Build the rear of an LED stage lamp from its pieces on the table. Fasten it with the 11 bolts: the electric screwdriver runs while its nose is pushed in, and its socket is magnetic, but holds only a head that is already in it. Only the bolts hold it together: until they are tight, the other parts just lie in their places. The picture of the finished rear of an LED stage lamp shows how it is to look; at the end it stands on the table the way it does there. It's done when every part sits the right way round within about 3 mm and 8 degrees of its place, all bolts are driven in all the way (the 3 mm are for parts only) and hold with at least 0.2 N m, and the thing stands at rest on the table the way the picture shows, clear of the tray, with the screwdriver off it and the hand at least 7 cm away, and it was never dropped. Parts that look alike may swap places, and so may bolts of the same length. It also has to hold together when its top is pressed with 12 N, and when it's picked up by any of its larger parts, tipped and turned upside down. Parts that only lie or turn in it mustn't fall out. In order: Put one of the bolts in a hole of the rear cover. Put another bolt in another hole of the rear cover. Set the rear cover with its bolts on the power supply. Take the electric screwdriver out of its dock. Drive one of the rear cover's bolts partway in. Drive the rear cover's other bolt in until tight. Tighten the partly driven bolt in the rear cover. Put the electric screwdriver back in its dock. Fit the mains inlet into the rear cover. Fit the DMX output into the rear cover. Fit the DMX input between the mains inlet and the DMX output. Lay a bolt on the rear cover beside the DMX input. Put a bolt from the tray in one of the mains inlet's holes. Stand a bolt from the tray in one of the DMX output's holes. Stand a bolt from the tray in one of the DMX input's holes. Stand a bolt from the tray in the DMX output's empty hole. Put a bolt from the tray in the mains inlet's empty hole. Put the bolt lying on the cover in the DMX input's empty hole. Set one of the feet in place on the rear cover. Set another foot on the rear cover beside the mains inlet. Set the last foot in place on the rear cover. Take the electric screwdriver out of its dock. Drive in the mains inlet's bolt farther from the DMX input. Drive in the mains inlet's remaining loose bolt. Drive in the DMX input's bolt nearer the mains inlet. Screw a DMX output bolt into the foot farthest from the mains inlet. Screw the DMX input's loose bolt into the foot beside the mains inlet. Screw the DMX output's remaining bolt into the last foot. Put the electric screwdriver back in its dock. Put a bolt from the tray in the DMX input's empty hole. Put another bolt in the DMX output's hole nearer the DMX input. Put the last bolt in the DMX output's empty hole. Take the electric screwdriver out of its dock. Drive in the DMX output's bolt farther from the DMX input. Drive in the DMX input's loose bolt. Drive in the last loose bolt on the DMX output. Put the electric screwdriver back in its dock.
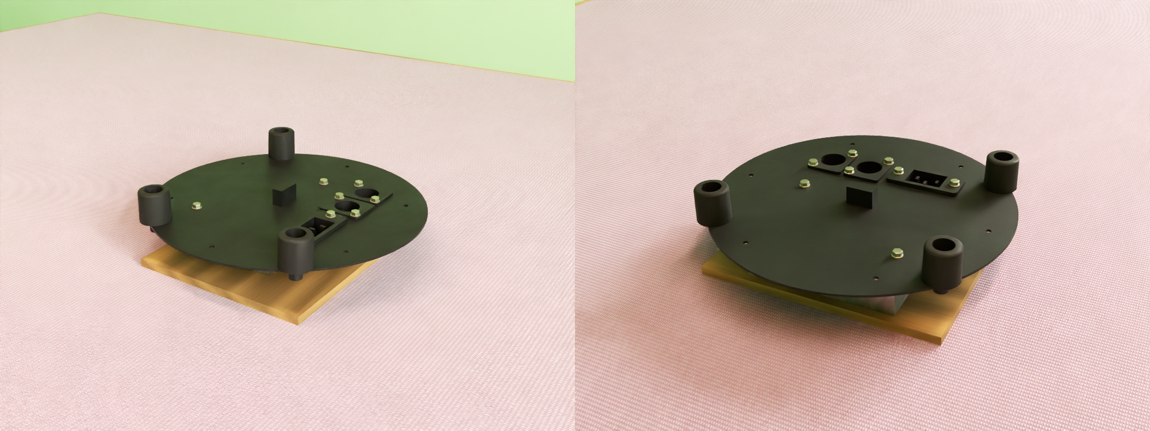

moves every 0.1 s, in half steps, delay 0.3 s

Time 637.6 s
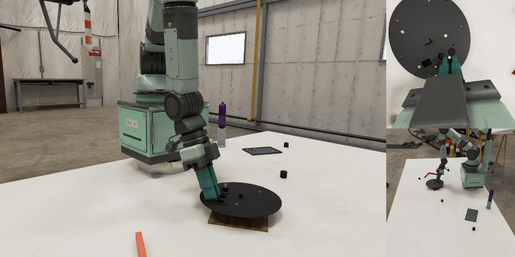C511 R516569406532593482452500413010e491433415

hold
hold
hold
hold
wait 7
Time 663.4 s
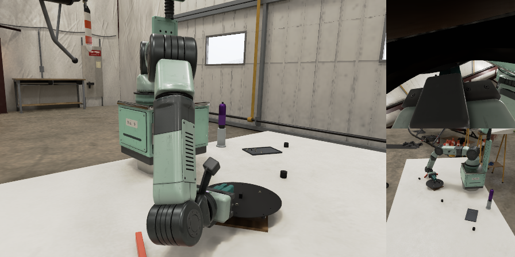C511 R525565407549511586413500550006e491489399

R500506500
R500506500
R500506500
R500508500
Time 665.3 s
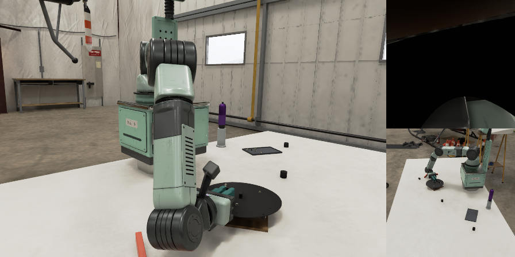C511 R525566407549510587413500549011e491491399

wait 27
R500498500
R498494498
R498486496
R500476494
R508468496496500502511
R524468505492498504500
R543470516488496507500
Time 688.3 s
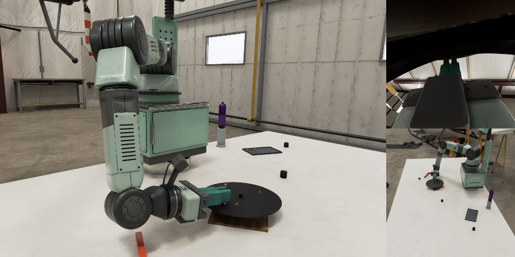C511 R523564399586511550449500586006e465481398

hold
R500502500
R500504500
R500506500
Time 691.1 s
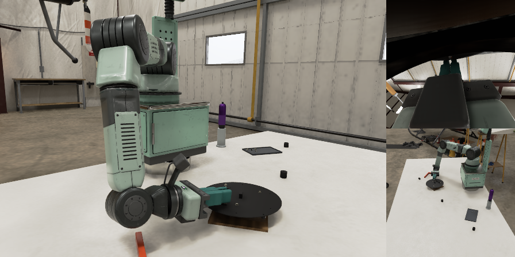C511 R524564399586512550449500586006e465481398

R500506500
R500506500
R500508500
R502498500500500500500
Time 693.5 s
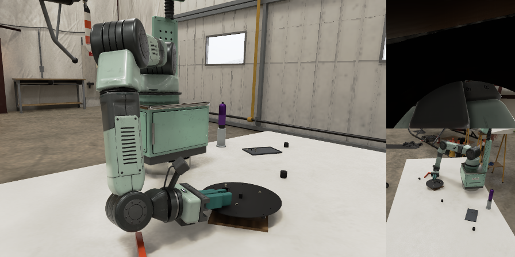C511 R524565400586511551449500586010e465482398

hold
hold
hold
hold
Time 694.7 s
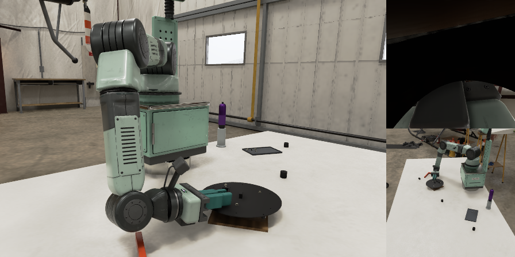C511 R524565400586511551449500586010e465482398

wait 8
R500494500
R502488500500500500511
R506480502498496500500
R512474507498490500500
R525472513496482502500
R533472517492474504500
R539478522490468504500
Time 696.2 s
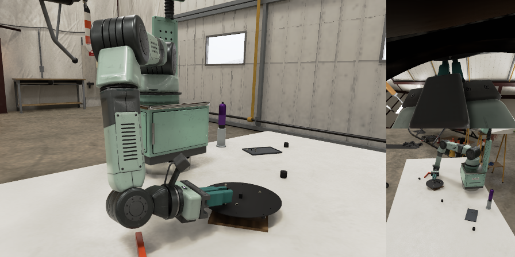C511 R525562400584512553446501584021e467479398

R541484524488466503500
R545486526488464503500
R543486526488464503500
R543488530488464503500
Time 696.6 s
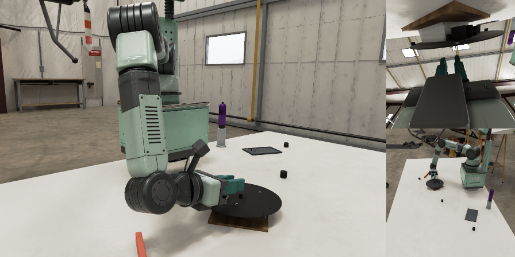C511 R532557404572517567432504573021e478473398

R543490530488464501500
R539492530490466500500
R539492532490466500500
R539492532490464500500
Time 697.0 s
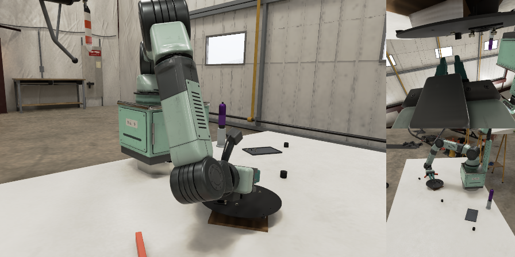C511 R542554411549526583413509548021e492470401

R537494530490466498500
R535494532490466498500
R535494532488464499500
R536496534490464498500
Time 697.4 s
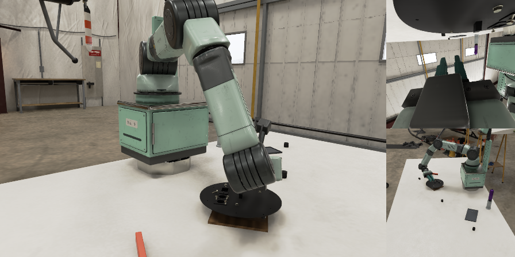C511 R550553417526533591404512524021e505469405

R534496535490466496500
R534496539490466496500
R534494539490466496500
R532496535492466496500
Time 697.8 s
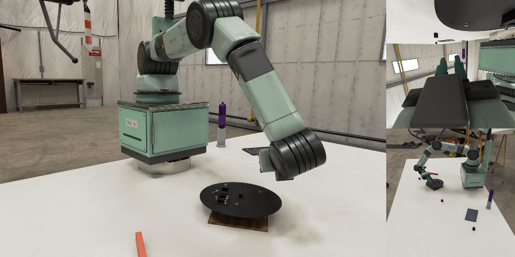C511 R557552423505539592401513500021e518469411

R530496537492464496500
R528498539492464496500
R530498541492464496500
R528500541492466494500
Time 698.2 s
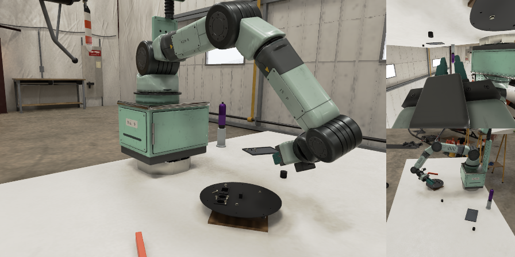C511 R564551431483545588405515474021e529468418

R526500541494466494500
R524498541494466494500
R524500543494466494500
R522500543494464494500
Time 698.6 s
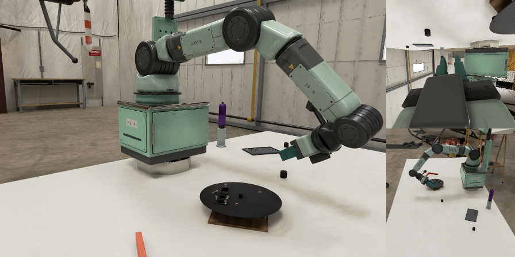C511 R570550440463551577416516449021e539468428

R522500543494464494500
R520500541494466494500
R520502543494466494500
R520502545496464494500
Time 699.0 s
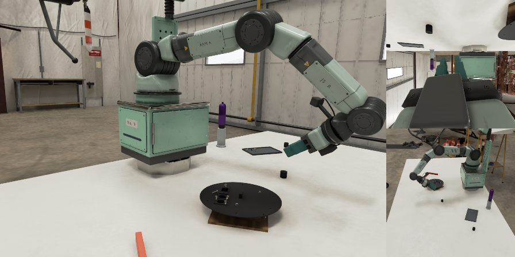C511 R575550449446556563433517428021e547468438

R518502545496464494500
R516502547496464494500
R514502545496464494500
R514504543496466494500
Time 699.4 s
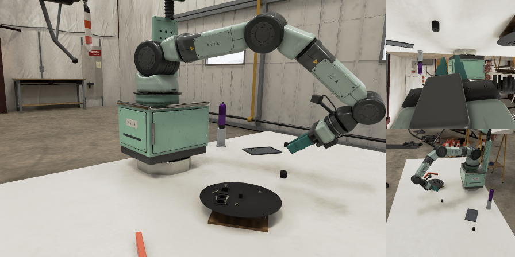C511 R579551458435561545455516412021e554467449

R514504547498466494500
R510504548498464494500
R510504548498462492500
R510506546498464494500
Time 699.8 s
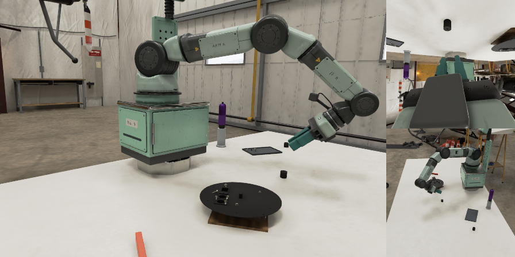C511 R583551468428565525480515403021e558466461

R508506548498464494500
R506506548498464494500
R508504546498466494500
R506506548500464494500
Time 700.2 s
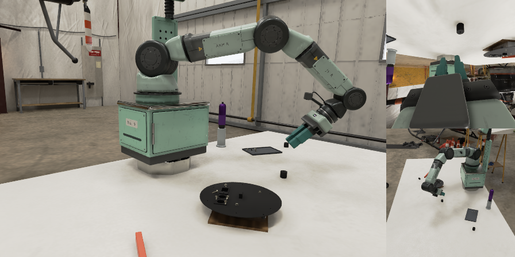C511 R585552479427569503508513401021e561465473

R502506550500462494500
R502506548500464494500
R502506548500464496500
R500508548500464496500
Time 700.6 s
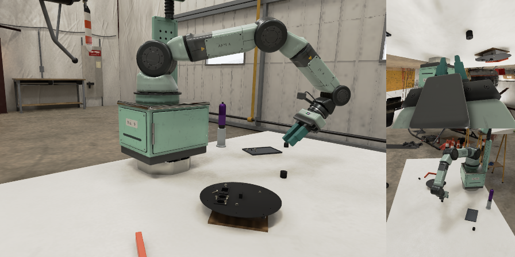C511 R586554490433572481538511408021e562462485

R498508550498464494500
R500508550500462494500
R498508550500462496500
R494510550500462496500
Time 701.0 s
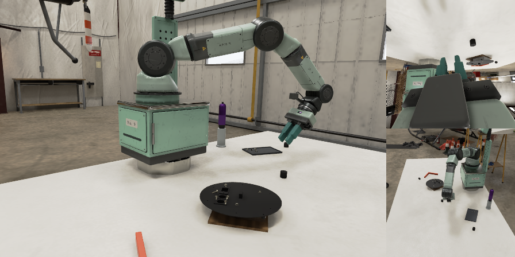C511 R586555499442574466559510420021e561460496

R492510548500462496500
R492512548500462496500
R492512548500464496500
R490512550500462496500
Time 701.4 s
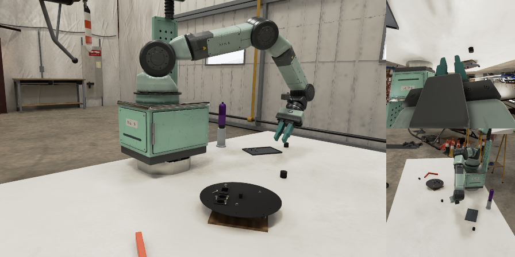C511 R586557510456575451579507440021e559459507

R490510548500462496500
R488512549502462496500
R486512547502462496500
R484514547500462496500
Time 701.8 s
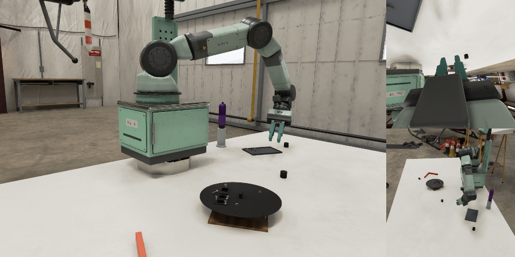C511 R584559521474576441593505464021e556457517

R484514547500464498500
R484516547500464498500
R484518545500462498500
R482522545500462498500
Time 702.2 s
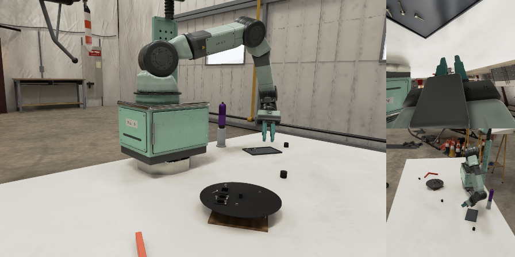C511 R581562531493577436600502492021e552456526

R482524543500464498500e484508535
R485524533500472496500
R489522525500480498500
R493516514500488500500
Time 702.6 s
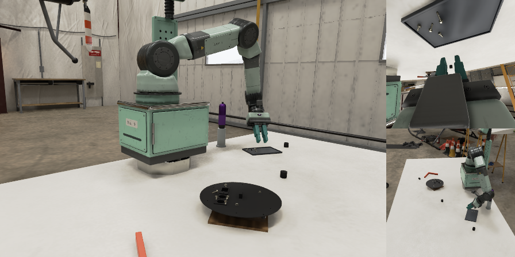C511 R577566541512577437598501519021e548456534

R496512506500494500500
hold
R500502502
hold
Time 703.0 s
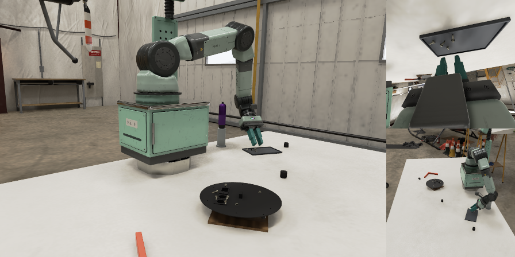C511 R575571545521576439595500532021e546459538

hold
hold
hold
hold
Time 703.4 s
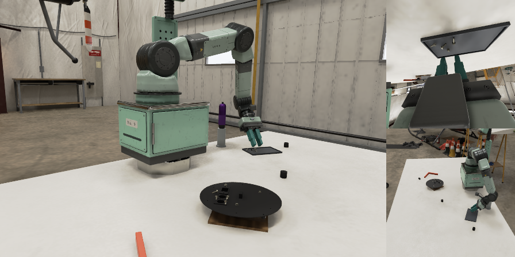C511 R575571546521576439594500533021e546459538

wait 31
R500500500500500500489
R500504500
R500506498
R500508498500502500500
R498510500
R498512500500502500500
R500512500500502500500
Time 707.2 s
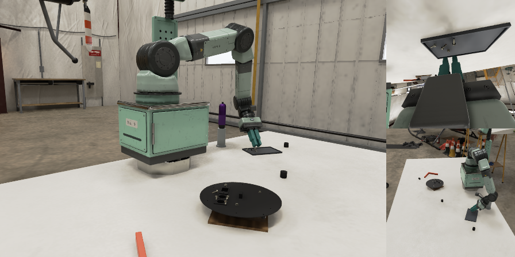C511 R575572546521576439595500533010e547460538

R500512500
R500510500500502500500
R500508500
R500508500
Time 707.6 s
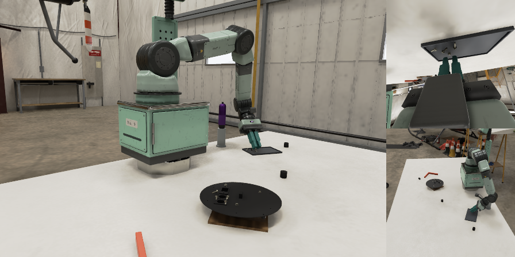C511 R575574545520576438595500531010e547462539

R500506500
R500506500
R500500500
hold
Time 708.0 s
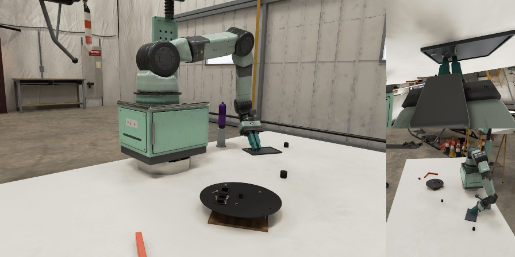C511 R575576546520576438595500530010e547463539

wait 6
R500500500500500500490
hold
hold
hold
hold
